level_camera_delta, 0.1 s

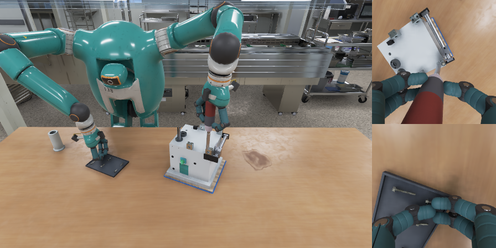R -359 601 682, 13 99 11, -5 -10 99, 0, tips 0 -6 129, 12 5 129, -12 5 130. L 75 342 535, -7 99 12, 54 14 -83, 21, tips 0 19 128, 12 -16 130, -12 -21 129. Base. Camera 607, 0 54 84, 100 0 0

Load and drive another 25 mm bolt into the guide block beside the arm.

R500501500t500502499i500500501m500498499 L500503500500500500485t500489494i500511493m500510496 B500500500
